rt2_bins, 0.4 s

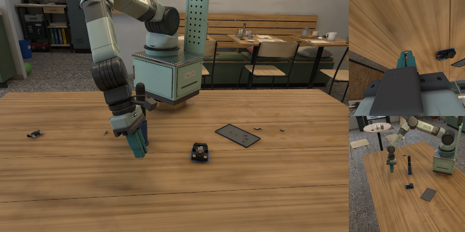R 471 310 101, -10 32 -94, -91 -40 -4, 7. Camera 868 742 508, -70 -56 -45, -63 77 3

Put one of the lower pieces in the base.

0 70 165 129 78 103 137 254
